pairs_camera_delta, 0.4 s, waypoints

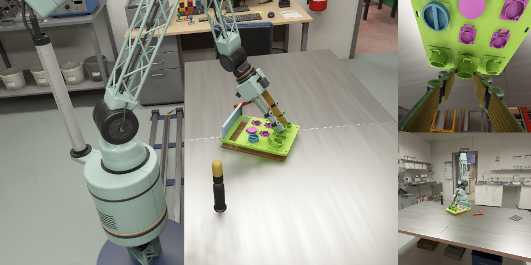R 344 -40 1476, 61 77 20, 45 -54 71, 45. Base. Camera 1708, -9 -82 -57

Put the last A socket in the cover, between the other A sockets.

position x=+5 y=+2 z=-1 rotation rx=+1.9 ry=-2.9 rz=+3.0 grip=-9
